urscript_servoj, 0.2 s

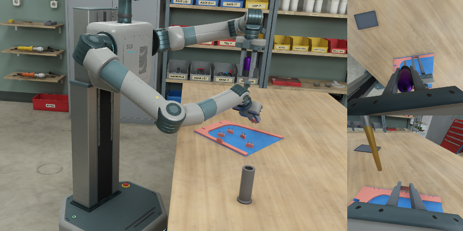R joints 61 -1 -70 79 -107 52 -20, 601 307 56, 4 79 -61, 100 -6 0, 28. L joints 104 55 -83 112 -76 104 -34, 532 311 259, -1 0 -100, 100 -6 -1, 34. Torso joints 609. Base. Camera 1167 -1331 632, -50 80 -33, 84 54 6
servoj([1.0595, -0.0144, -1.2141, 1.3722, -1.8753, 0.9068, -0.3532]) # right
rq_move(199) # right
servoj([1.8079, 0.9611, -1.4426, 1.9566, -1.3188, 1.8170, -0.5891]) # left
rq_move(187) # left
set_torso([0.609])
set_base([0.000, 0.000, 0.0000])

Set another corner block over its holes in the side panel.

servoj([1.0516, -0.0157, -1.2170, 1.3622, -1.8744, 0.8991, -0.3658]) # right
rq_move(255) # right
servoj([1.7961, 0.9414, -1.4473, 1.9092, -1.3399, 1.8145, -0.6204]) # left
rq_move(255) # left
